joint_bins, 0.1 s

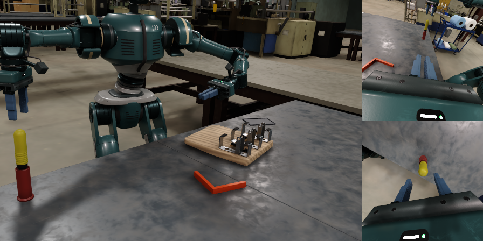R joints 93 63 -84 62 -93 99 -61, 505 -524 1034, 0 -1 -100, 87 -50 0, 56. L joints 41 69 -58 111 -31 41 -87, 419 141 1002, 17 -96 -23, -99 -17 0, 10. Torso joints 412. Base. Camera 1526 -582 1353, -82 47 -33, 48 88 5

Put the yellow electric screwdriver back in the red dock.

128 128 128 128 128 128 128 131 128 128 128 128 128 128 128 23 128 128 128 128
